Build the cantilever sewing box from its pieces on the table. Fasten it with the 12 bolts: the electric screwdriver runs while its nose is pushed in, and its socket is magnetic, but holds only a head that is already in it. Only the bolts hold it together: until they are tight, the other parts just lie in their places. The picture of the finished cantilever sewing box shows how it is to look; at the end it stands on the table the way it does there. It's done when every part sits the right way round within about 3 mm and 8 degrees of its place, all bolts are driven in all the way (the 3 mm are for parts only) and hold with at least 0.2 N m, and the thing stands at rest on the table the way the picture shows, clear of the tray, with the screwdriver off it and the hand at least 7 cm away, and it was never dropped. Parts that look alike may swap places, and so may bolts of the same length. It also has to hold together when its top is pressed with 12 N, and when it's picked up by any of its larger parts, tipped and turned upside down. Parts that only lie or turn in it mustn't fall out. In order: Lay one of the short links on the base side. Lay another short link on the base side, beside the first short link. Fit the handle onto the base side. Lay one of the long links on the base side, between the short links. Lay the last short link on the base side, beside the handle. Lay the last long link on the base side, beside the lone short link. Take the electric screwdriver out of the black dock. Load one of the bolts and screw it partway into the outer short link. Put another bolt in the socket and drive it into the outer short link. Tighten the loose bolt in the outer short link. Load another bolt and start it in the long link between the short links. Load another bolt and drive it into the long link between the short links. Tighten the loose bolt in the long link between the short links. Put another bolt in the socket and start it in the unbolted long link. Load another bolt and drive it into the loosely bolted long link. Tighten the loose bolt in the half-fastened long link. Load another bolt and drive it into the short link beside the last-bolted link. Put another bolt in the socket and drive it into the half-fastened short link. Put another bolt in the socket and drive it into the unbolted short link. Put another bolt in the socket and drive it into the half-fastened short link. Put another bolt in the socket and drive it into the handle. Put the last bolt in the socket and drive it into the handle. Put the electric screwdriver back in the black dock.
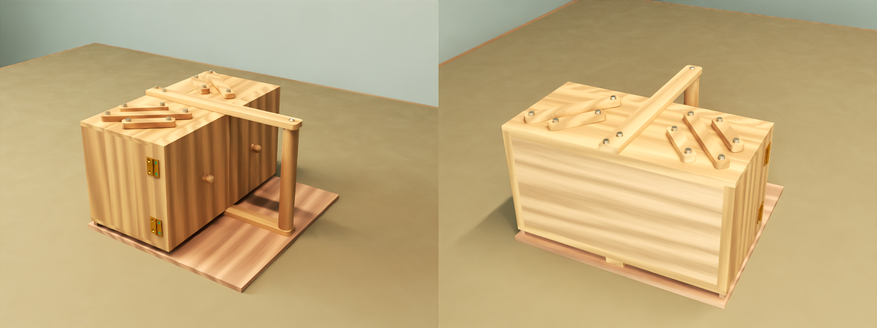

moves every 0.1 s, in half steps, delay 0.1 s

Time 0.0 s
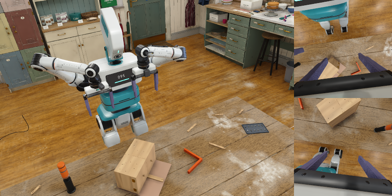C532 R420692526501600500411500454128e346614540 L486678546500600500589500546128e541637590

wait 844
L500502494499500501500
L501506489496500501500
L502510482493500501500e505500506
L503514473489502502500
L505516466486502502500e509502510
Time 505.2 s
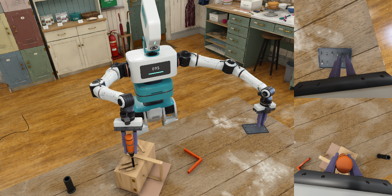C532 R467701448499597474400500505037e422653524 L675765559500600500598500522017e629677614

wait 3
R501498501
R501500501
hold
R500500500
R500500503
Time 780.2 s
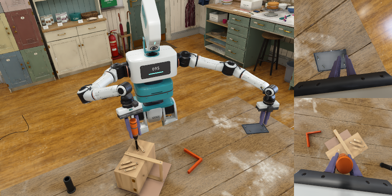C532 R471705481512596475411500454037e400666531 L680763561500600500600500507018e628679611

hold
R499512499
hold
hold
hold
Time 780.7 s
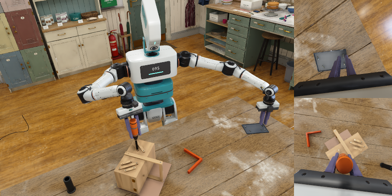C532 R471705481513596476411500454037e400666531 L680763561500600500600500507018e628679611

R500512500
hold
hold
R499514499
hold
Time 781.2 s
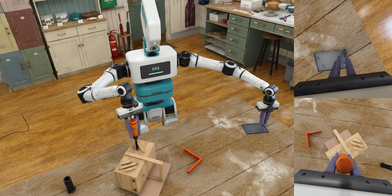C532 R471705481512596475411500454037e400666531 L680763561500600500600500507018e628679611

hold
hold
hold
hold
hold
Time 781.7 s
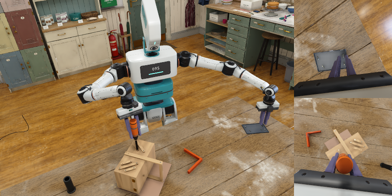C532 R471705481513596476411500454037e400666531 L680763561500600500600500507018e628679611

hold
hold
hold
hold
hold
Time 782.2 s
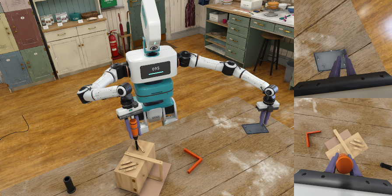C532 R471705481513596476411500454037e400666531 L680763561500600500600500507018e628679611

hold
hold
hold
R500512500
hold
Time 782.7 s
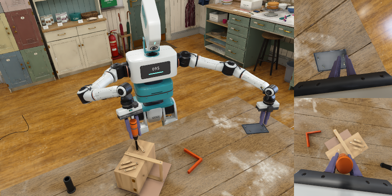C532 R471706481513596476411500454037e400666531 L680763561500600500600500507018e628679611

hold
hold
hold
hold
hold
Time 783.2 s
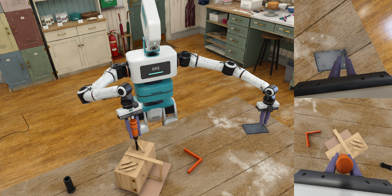C532 R471706481512596475411500454037e400666531 L680763561500600500600500507018e628679611

hold
hold
hold
R499512499
hold
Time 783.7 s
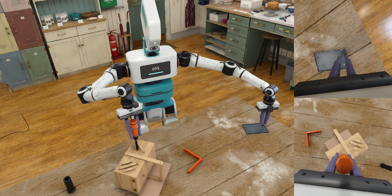C532 R471706481512596475411500454037e400666531 L680763561500600500600500507018e628679611

hold
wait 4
L500500500500500500494
L500508500
L501518499500502500493
L500520497
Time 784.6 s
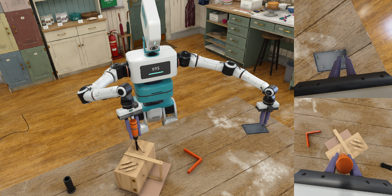C532 R471706481512596476411500454037e400666531 L681765561500600500600500506018e628680610

L500516500
L500512500
L501508499
hold
hold
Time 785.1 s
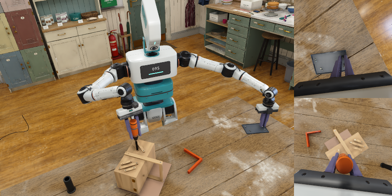C532 R471706481513596476411500454037e400666531 L681768561500600500600500506011e627681609

L500502500
hold
hold
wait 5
L500502500500502500497
hold
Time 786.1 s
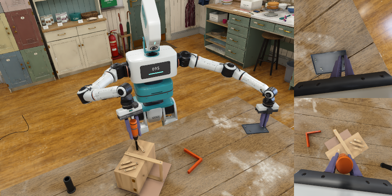C532 R471706481513596476411500454037e400666531 L681768561500600500600500505011e627681609

hold
L499502499500500500497
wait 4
R500512500
hold
hold
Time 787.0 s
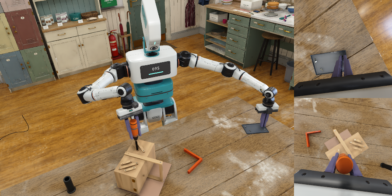C532 R471706481512596475411500454037e400666531 L681768561501600500600499505006e627681609

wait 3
L497500497
L493496498
L490494501
L491500502
L494504500500500500505
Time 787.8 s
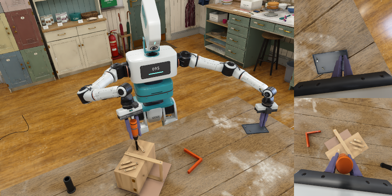C532 R471706481512596475411500454037e400666531 L679767561501600499600499505006e628680612

hold
R499514499
hold
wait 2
L500498497
L500488497
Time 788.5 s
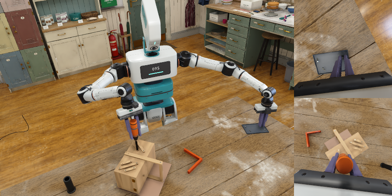C532 R471706481512596476411500454037e400666531 L679768561500600499600500505011e628680612

L500482494501500501506
L502486493
L500492492
hold
hold
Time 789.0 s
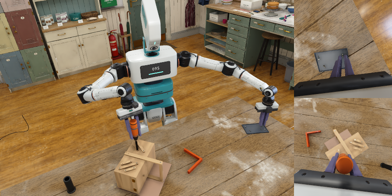C532 R471706481513596476411500454037e400666531 L679764559500600500600500505018e628679611

hold
hold
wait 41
L500502500500500500496
L500504500
L499508499501502499500
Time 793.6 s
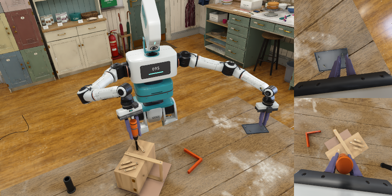C532 R471706481513596476411500454037e400666531 L679765560500600500600500505017e628679611

L499512496501506499500
L500512497500506500496
L499512499500504500500
L499510499500504500500
L499510499
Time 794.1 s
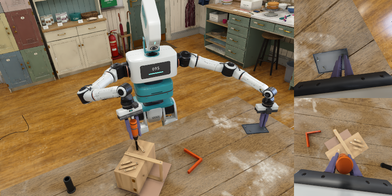C532 R471706481512596476411500454037e400666531 L679767559500600500600500501009e627681610

L500510500
L500508500
L501506499
L500508497
hold
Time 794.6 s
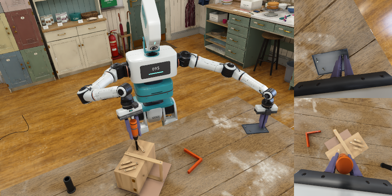C532 R471706481513596475411500454037e400666531 L679769559500600500600500500009e627681609

L501502499
hold
hold
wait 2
L499502499
hold
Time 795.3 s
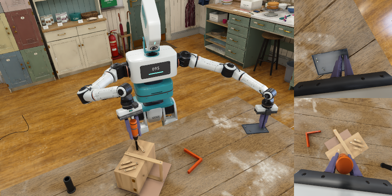C532 R471706481513596476411500454037e400666531 L679769559500600500600500500009e627681609

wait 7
L500502500500500500491
hold
hold
hold
hold
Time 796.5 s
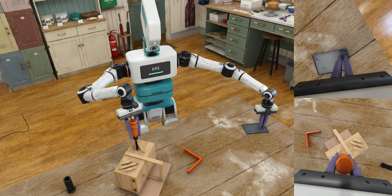C532 R471706481513596476411500454037e400667531 L679769559500600500600500500002e627681609

hold
L501502499
hold
hold
hold
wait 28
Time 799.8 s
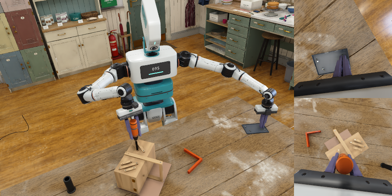C532 R471706481512596475411500454037e400667531 L679769559500600500600500500002e627681609

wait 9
R500512500
hold
hold
hold
hold
hold
hold
hold
hold
R500510500 L499498499
R500498500 L499478499
R500486500 L496460498500504500500
R500476500 L478456496499520501500
R501460501501500499500 L461464492496538504500
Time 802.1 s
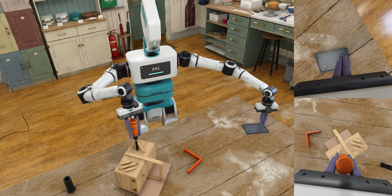C532 R471704481512596476411500454037e401665531 L676762558500600500600500493002e629678614

R514440506503504495500 L450476489494550505500
R533436513506508489500 L443488487495554507500
R561444523515512484500 L440494487496556504500
R584458535523514477500 L441494488493556504500
R598474541523516474500 L441492488493556504500
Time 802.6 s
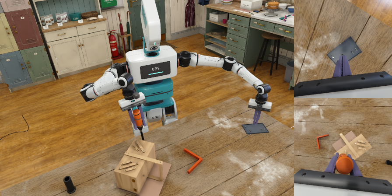C532 R484690486523596486409516463037e409660527 L661758555496600495584501445002e631675623

R602486543523518474500 L441492488493556504500
R602496543525518477500 L438492488491556502500
R601502541527516476500 L438492488491556502500
R597514540530516476500 L440494489491556502500
R590526538531518478500 L441494488490556504500
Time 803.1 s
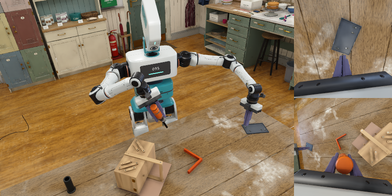C532 R511690498543590505411543486037e422665523 L645756551491599491543496410002e631673628

R577544533531518478500 L441492488489554502500
R562558531532516479500 L441490488489554499500
R545572524531514481500 L441490488489556499500
R536580519529512482500 L441492488489556499500
R529576517526510487500 L441494488486554499500
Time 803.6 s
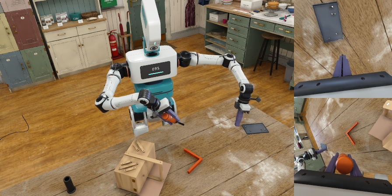C532 R528707505560576523420558515037e425682524 L629753547485598487491486401002e631673629

R527566516520508490500 L443492487486554499500
R529554520513504494500 L441492488486554499500
R527542521507502496500 L438492488485556498500
R522526518 L440490487483554496500
R515514514 L440490487485554495500e500496492
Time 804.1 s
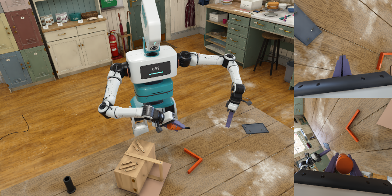C532 R535721510565570530424560525037e427692527 L612751543480596482442474423002e631674629

R505504506 L440492487485554495500
L440492487483554496500
L440492487483554496500
R499498501 L441490485483552496500
L443490487482552495500
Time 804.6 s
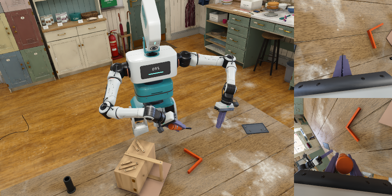C532 R536722511565570529424560525037e428692527 L595749539475594479411469466002e631674626

L440490487481554493500
L438490488481552493500
L441490488481552493500
L443490487478552493500
L443492487478552493500
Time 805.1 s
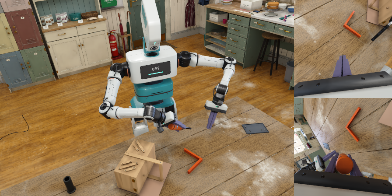C532 R536722511565570529424560525037e427692527 L578746535470592475405475520002e630677621

L441492488479552492500
L441490488478550490500
L445490490478546490500
R500498500 L450492491481542493500e494502476
L456494493483536493500
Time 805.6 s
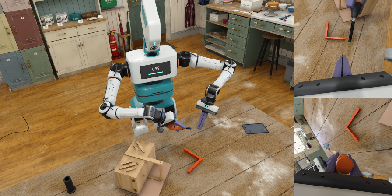C532 R536722511565570529424560525037e428692527 L563743532466590472424491564002e629679614

L465494494488528495500
L475496496492520497500
L485496498493512498500
hold
hold
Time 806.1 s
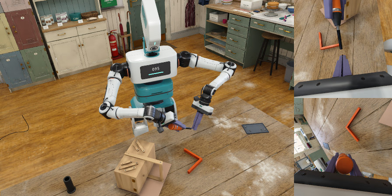C532 R536722511565570529424560525037e428692527 L557742531464588470436499576002e628680611

L500500500500500500500
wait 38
L496494496
L491484490
L487482488501500499500
L487486488
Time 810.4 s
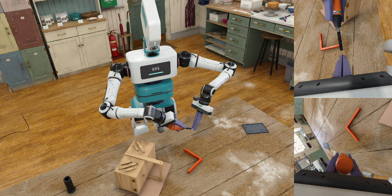C532 R536722511565570529424560525037e428692527 L555740530464588470436499576002e627680608

L491490492
L493490495
L495492497
L493494495
hold
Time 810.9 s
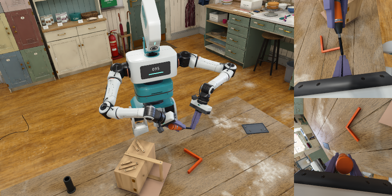C532 R536722511565570530424560525037e428692527 L553738528464589471436499576002e626680605

hold
hold
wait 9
L497496497
L492494494
L489492491
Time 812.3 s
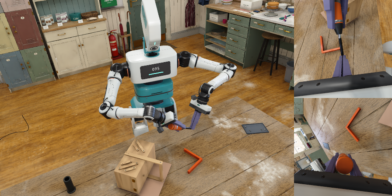C532 R535722511565570529424560525037e427692527 L552738527465589472436499576002e626680604

L489490491
L493494495
L501500501
L504502504
hold
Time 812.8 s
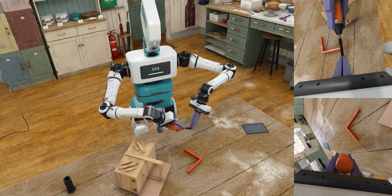C532 R536722511565570529424560525037e427692527 L552738527465589471436499576002e626680604

hold
hold
hold
hold
hold
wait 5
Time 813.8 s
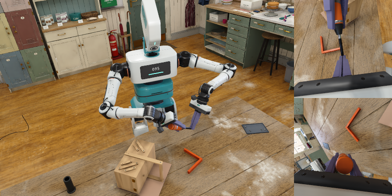C532 R536722511565570529424560525037e427692527 L553738527465589471436499577001e626680604

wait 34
L499500499499500501519
hold
hold
hold
L501500501
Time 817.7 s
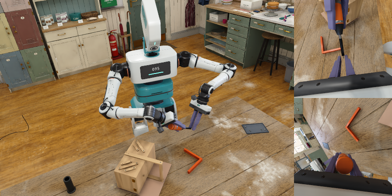C532 R536722511565570530424560525037e428692527 L552738527464589471436499577020e626680605

L512502511
L530504522
L549508528504496499500
L565512531507490499500
R493486495496500504500 L577514533511482498500
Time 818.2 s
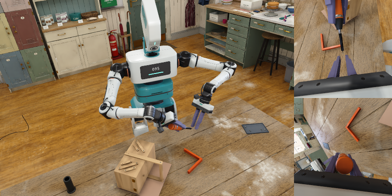C532 R536722511565570529424560525037e428692527 L560739532465589472434498575020e629678614

R483468493491498508500 L587516532516476497503
R472448490484498512500 L595516531519474497500
R460436488478496514500 L599516530520474495500
R444436483475494520500 L599516530519472494500
R430444479475492523500 L597520531517470493495
